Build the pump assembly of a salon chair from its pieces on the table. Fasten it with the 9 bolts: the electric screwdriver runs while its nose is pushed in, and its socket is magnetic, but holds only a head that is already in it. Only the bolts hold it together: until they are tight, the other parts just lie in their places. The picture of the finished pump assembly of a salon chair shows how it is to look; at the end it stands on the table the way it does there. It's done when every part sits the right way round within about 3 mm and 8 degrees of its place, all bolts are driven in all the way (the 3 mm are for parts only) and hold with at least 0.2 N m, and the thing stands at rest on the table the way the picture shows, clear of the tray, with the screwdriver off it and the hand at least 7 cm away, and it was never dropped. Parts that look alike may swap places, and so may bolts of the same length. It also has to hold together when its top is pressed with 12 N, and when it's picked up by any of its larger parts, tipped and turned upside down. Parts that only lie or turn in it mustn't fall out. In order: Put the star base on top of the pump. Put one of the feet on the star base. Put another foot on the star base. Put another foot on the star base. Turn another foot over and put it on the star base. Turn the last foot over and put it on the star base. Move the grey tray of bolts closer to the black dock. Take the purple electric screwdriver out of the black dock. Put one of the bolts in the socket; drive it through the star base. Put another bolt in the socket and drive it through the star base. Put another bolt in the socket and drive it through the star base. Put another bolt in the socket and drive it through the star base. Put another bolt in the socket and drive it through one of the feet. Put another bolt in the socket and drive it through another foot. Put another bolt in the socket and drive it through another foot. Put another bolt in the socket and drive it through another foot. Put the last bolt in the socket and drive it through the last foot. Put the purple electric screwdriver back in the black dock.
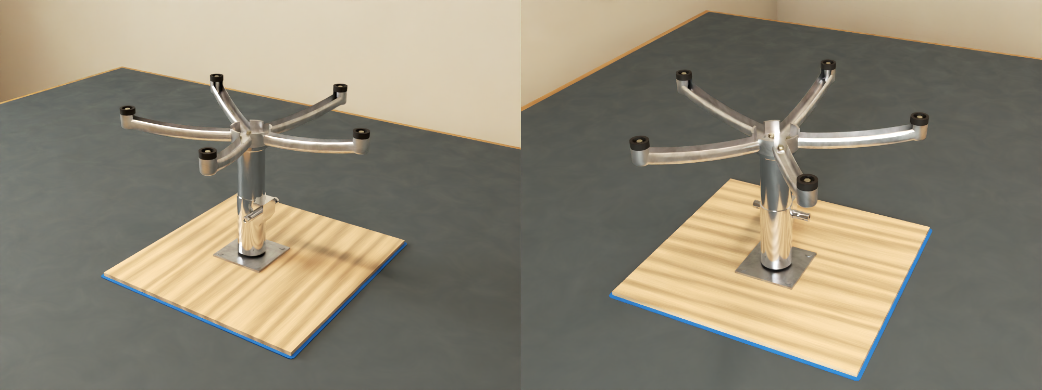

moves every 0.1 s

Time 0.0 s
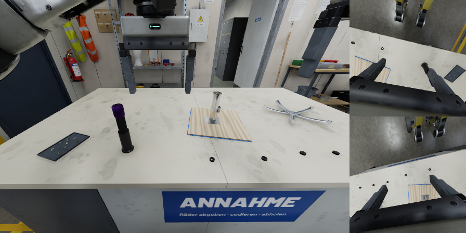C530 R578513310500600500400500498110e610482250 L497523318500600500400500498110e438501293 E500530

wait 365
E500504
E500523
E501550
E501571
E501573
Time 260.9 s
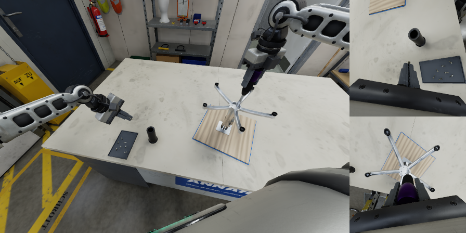C550 R577574353501600500595499531037e619524295 L455612343550583526456550425002e401552264 E482550

L515472504494477474500
L515472504493478473500
L514471504491480472500
R500508501 L514471504490482471500
L514471505489484471500
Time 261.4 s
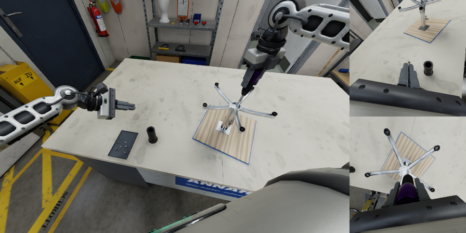C550 R577574353501600500595499531037e619524295 L463595344574554539516543411002e397557256 E482550

L514472504488486471500
L512473504487488472500e499511494
R500508500e501501498 L510476503488491475500
L509479503490494478500
L508483502492496482500
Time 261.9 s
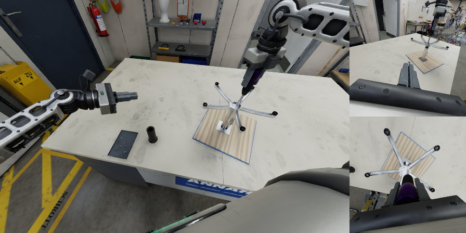C550 R577574353501600500595499531037e619524295 L469581346586525545545508411002e398562253 E482550

L506488502494497487500
L504494501497498493500
hold
L500501501
L500500501
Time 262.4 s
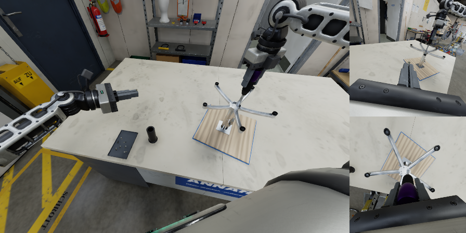C550 R577574353501600500595499531037e619524295 L470579346586519547547500412002e399564252 E482550

R501508500
hold
hold
hold
hold
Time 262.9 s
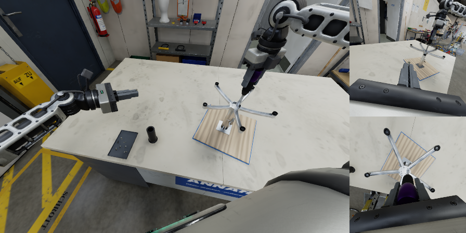C550 R577574353501600500595499532037e619524295 L470578346586519547547500412002e399564252 E482550

R500508501
hold
hold
hold
hold
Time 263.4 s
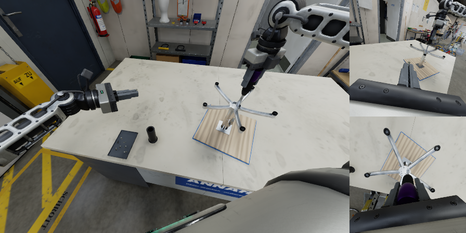C550 R577574353501600500595499532037e619524295 L470578346586519547547500412002e398564252 E482550

hold
hold
hold
hold
hold
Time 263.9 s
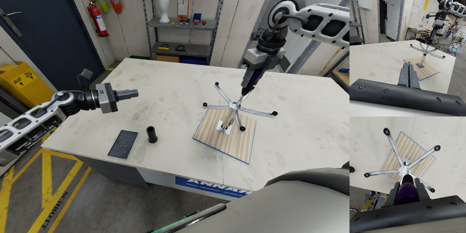C550 R577575353501600500595499532037e619524295 L470578346586519547547500412002e398564252 E482550

hold
hold
hold
R500507501
hold
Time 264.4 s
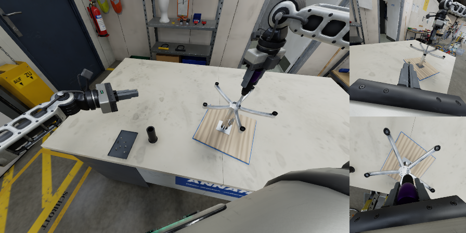C550 R577575353501600500595499532037e619524295 L470578346586519547547500412002e398564252 E482550

hold
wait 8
R500503500 L507501505
R500497500 L516501509
R500491500 L525500514
R500486500 L532500518
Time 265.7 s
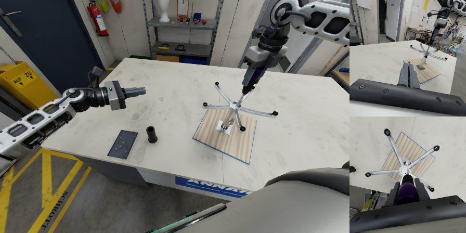C550 R577572353501600500595499531037e619523294 L478578350587519546547500412002e402565256 E482550

R496476501 L536500518
R491471501 L536501518
R479473503 L533500518
R465480505 L529500516
R457483505e477485523 L524500513
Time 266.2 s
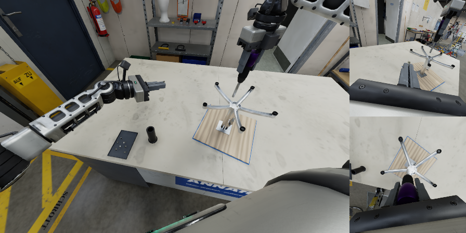C550 R565559354501600500595499532037e614519300 L496579360587519546547500412002e415565269 E482550

R455483505 L519500510
R456483505 L514500507
R456484504 L510500505
R456484505 L506500503
R455484505e466485516
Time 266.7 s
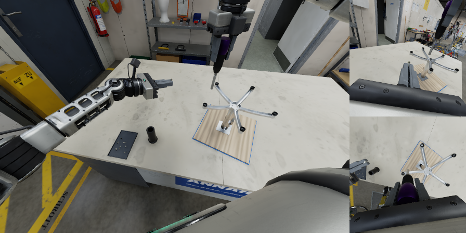C550 R541551357501600500595499531037e598512312 L503579363586519546547500412002e422564273 E482550

R455484505
R455484504
R455484504
R456485505
R459485504 L500500500
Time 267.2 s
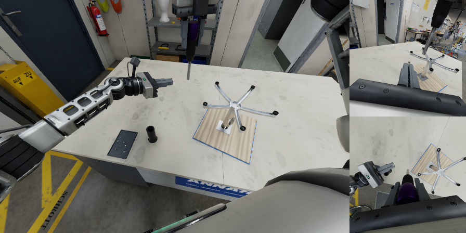C550 R516541359501600500595499532037e576504319 L502578363586519547547500412002e421564273 E482550

R463486503
R469489503
R475493503
R484499502
R493505501
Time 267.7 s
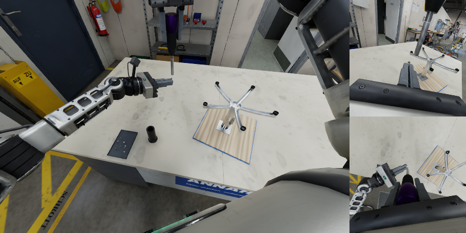C550 R503538361501600500595499531037e560502320 L503578363586519547547500412002e422564273 E482550

R499506501
hold
hold
hold
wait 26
R500501502
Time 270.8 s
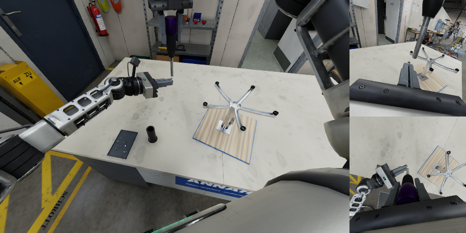C550 R503540361500600500595499532037e560502320 L502578363586519546547500412002e421564273 E482550

R499505506
R498507506
R499506503
R500504501
R501504500
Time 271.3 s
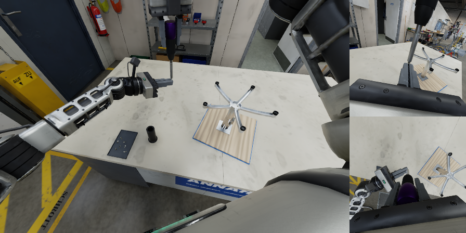C550 R502543363500600500595499532037e558504321 L502578363586519546547500412002e421564273 E482550

R500502501500512500500
R500500502500531500500 L500499500
R499500500500544500500
R499500498500549500500e501494498
R500500497500548500500
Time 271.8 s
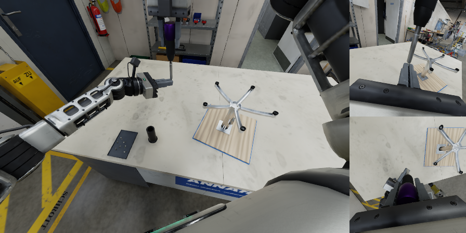C550 R502544363501600500593500464037e558503321 L502578363586519546547500412002e421564273 E482550

R501500497500546500500
R502501499500522501500
R503500501500485500500
R501500502500460499500
R499500503500452499500
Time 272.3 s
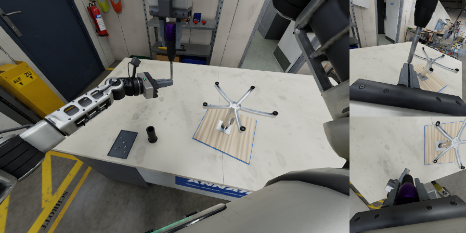C550 R502544363500600500596500473037e559503321 L503578363586519547547500412002e422564273 E482550

R498501501500450499500
R498500499501450500500
R499499498501450500500
R500499498500449500500
R501499499500449500500
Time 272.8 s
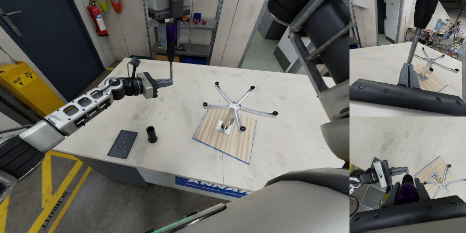C550 R502544363501600501577499564037e559505321 L503578363586519547547500412001e422564273 E482550

R501499500500450500500
R501499500500452500500
R500500500500456500500
R499500500500483500500
R499500500500521500500e499496498
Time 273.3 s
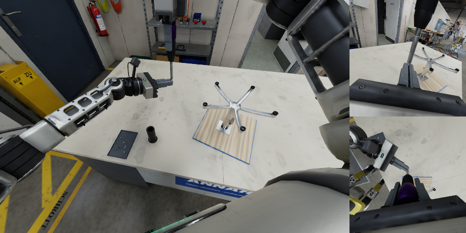C550 R502544363500600500530500596037e559507322 L502578363586519547547500412002e422564273 E482550

R500499500500543500500
R500499500500549500500
R500499500501549500500
R500500500501547500500
R500500500500534500500
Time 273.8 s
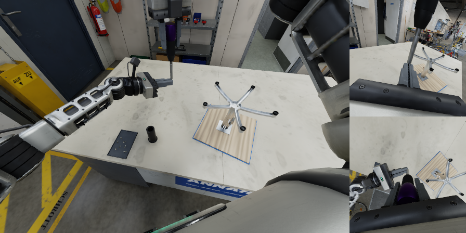C550 R502544363500600501593499538037e559504321 L502578363586519546547500412001e421564273 E482550

R500500500500515500500
hold
hold
hold
hold
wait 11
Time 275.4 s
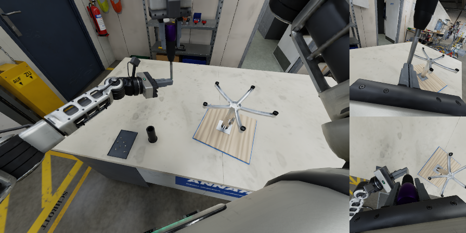C550 R502544363501600500595499532037e559504321 L502578363586519546547500412000e421564273 E482550

R500499500 L500500500500500500514
L500500500500500500509
L498501498
L489503494
L477504489
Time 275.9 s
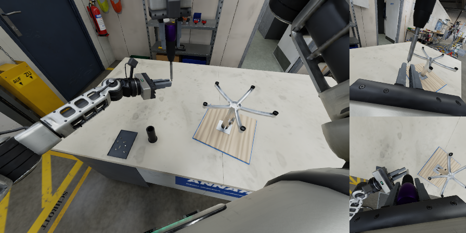C550 R502544363501600501595499532037e559504321 L499578361586519547547500412009e420564272 E482550

L466501483
R503499499 L461501479498500500500
R513502497 L460507480489498502500e466485481
R525505496 L463516481478496504500
R538508494 L470523485471493505500
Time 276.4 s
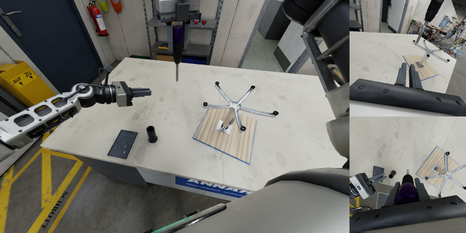C550 R510546362501600501595499532037e565505321 L479583351583533545552482416009e403559262 E482550

R545510491 L475528488468490506500
R548510490 L477528489467487507500
R548510491 L477528489468485508500
R547510492e542507484 L475529489469483509500
R547511492 L475529489470481509500
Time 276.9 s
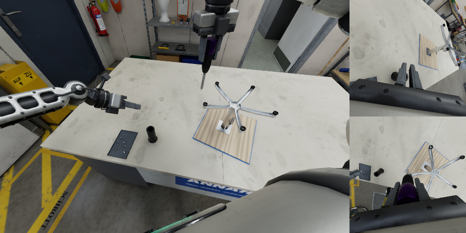C550 R536553357500600501595499532037e591510315 L466600344565568535575451456009e398541264 E482550

R548511491 L476528489472479510500
R548512490 L476527488473477511500
R547512490 L475527488475476512500
R545511491 L475527488477475512500
R541510492 L475526488479473513500
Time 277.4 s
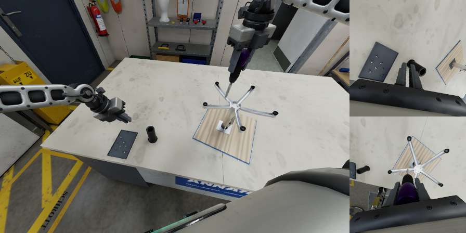C550 R562560352500600501595499532037e610517303 L452615338535592519591461517009e403529271 E482550

R534510494 L474525488481472515500e518492515
R522514496 L474524488484472516500e515503511
R511517498e507508492 L475525488486474515500e512513509
R504516499 L479526491489478513500e510521507
R501509500e501500498 L485526494493483511500e509525505
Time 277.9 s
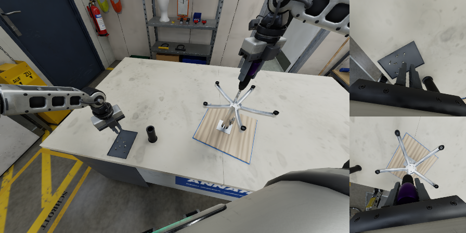C550 R571567351501600500595499532037e617520296 L439628332504600502577496564009e411530277 E482550

R500505499 L493528495496490507500
L498524499
R500500500 L500519500
L500512500
R500499500
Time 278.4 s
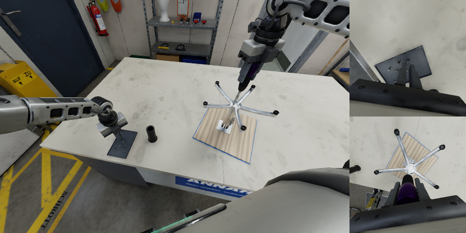C550 R571568351501600501595499532037e617520296 L438638331500600500573500569009e414540278 E482550

L500501500
hold
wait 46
R500500499 L500503499500499500500
R499503499 L501510499500498500500
R499505500 L501513499e502513498
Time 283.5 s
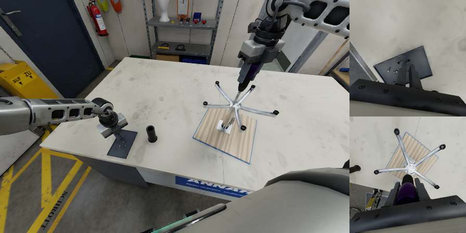C550 R570568351500600501595499532037e617521296 L438640331500600500572500570009e415542278 E482550

R500504500 L500511500
L499507500
R501500500 L500503500
R501500500
R500500499
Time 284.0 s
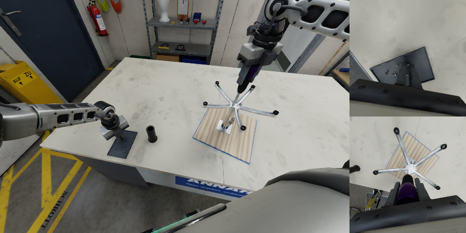C550 R571570351500600500595500532037e617521296 L438643331500600500572500570009e416545278 E482550

hold
R498499500
hold
R499499502
hold
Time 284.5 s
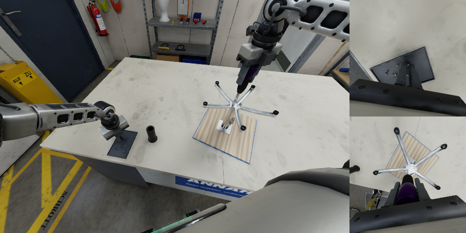C550 R570570351501600500595499532037e617521296 L438643331500600500572500570009e416545278 E482550

R500500500
R500501499
L500501499500499500491
hold
R500499500
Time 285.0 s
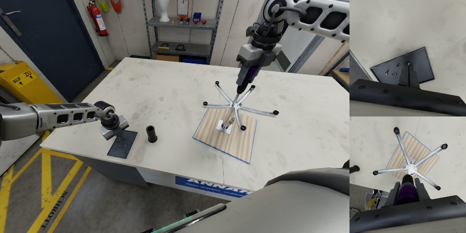C550 R570571351501600501595499532037e617521296 L438643331500600500571500570001e416545278 E482550

hold
hold
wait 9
R500500500 L500496500
R500503500 L500484500500501500500
R500506500 L503470502502505497500
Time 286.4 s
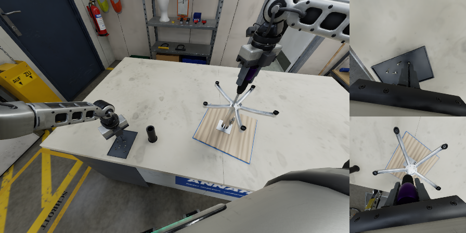C550 R570571351501600500595499532037e617521296 L438641331500600500571500570002e414543278 E482550

R500507500 L509461504506514491500
R500508500 L514461506509522486500
R500508500 L518465509513527484500
R500508500 L520469510517529484500
L520470509519529484500
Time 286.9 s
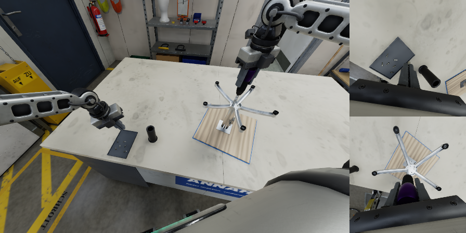C550 R570572351501600501595499532037e617522297 L446621335527595516590470532002e402536269 E482550

L520470509521529485500
L520470510524528487500
L520469509526526488500
L519468509528524489500
L518468509530522490500
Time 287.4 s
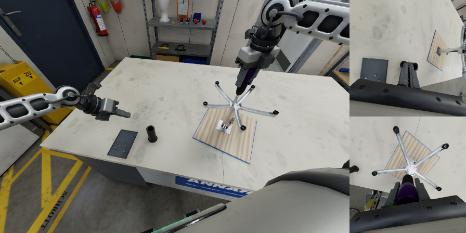C550 R570572351501600501595499532037e617522297 L457603340560573533580449467002e394543259 E482550

L518468508531521491500
L518468508533519491500
L518468508534516492500
L516470508532512493500
L514474507529509495500
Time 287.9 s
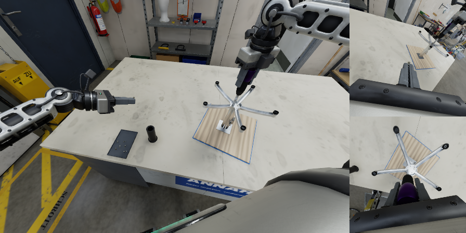C550 R570573351501600501595499532037e617522297 L466585344581537544555476420002e395558253 E482550

L511479506525507496500
L508483505519505497500
R500507500 L506489503513503498500
L503495502506501499500
hold
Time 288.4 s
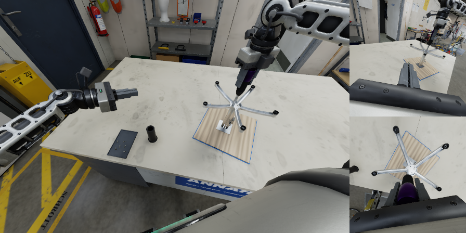C550 R570573351501600501595499532037e617522297 L470577345586519547547501412002e399565252 E482550

L501501501
L501501500500500500500
R501507500
L500501501
R500507500
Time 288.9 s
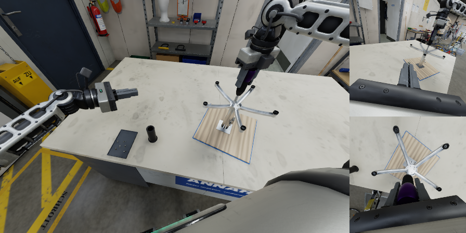C550 R570573351501600501595499532037e617522297 L470577345586519547548501412002e399566252 E482550

hold
hold
hold
hold
hold
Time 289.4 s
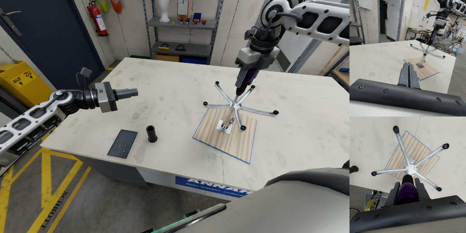C550 R570573351501600501595499532037e617522297 L470577345586519547547501412002e399566252 E482550

hold
R500507500
hold
hold
hold
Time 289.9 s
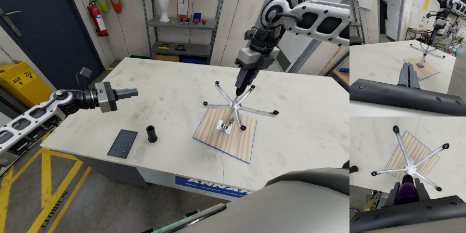C550 R570573351501600501595499532037e617522297 L470577345586519547547501412002e399566252 E482550

hold
hold
R500507501
hold
R501507500500501501500
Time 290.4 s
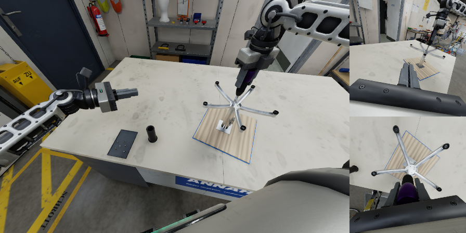C550 R570573351501600500595499532037e617522297 L470577345586519547547501412002e399566252 E482550

hold
R500507500
hold
hold
hold
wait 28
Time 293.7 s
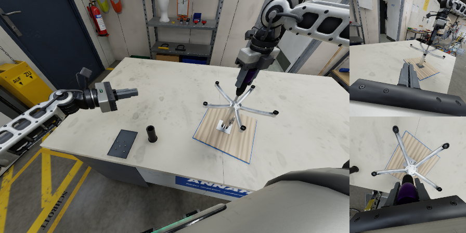C550 R570573351501600501595499531037e617522297 L470577345586519547547501412002e399566252 E482550

hold
hold
hold
hold
hold
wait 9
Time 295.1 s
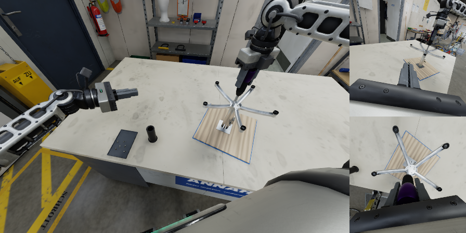C550 R570573351501600501595499531037e617522297 L470577345586519547547501412002e399566252 E482550

hold
hold
hold
hold
hold
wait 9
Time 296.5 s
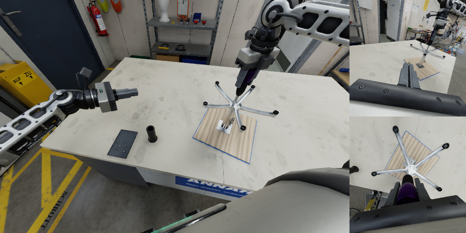C550 R570573351501600501595499531037e617522297 L470577345586519547547501412002e399566252 E482550

R500503500 L507501504
R500497500 L516501509
R500490500 L526500514
R500483500 L533500517
R500470499 L536499518
